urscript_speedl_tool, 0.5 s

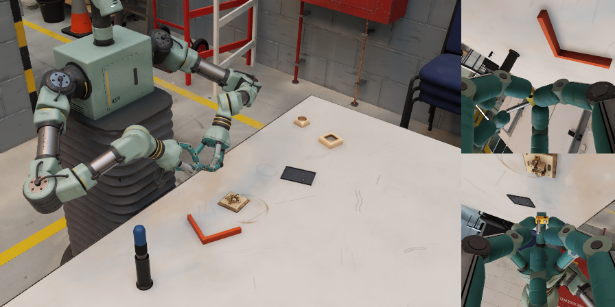R -100 1008 1426, 65 63 43, -52 -6 85, 16, tips 0 -16 147, 14 8 146, -14 8 146. L -60 1056 1458, -28 64 -71, 62 69 38, 9, tips 0 4 130, 16 -6 132, -16 -6 132. Base. Camera 1204, 1 56 83, 100 -2 0

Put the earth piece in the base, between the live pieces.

speedl(in_tool([-0.002, 0.003, 0.037, 0.03, 0.03, 0.01]), a=5) # right
rq_move(226) # right
set_thumb([0.000, 0.000, 0.000]) # right
set_index([0.000, 0.000, 0.000]) # right
set_middle([0.000, 0.000, 0.000]) # right
speedl(in_tool([0.000, 0.000, 0.000, 0.00, 0.00, 0.00]), a=5) # left
rq_move(255) # left
set_thumb([0.000, 0.000, 0.000]) # left
set_index([0.000, 0.000, 0.000]) # left
set_middle([0.000, 0.000, 0.000]) # left
set_base([0.000, 0.000, 0.000])
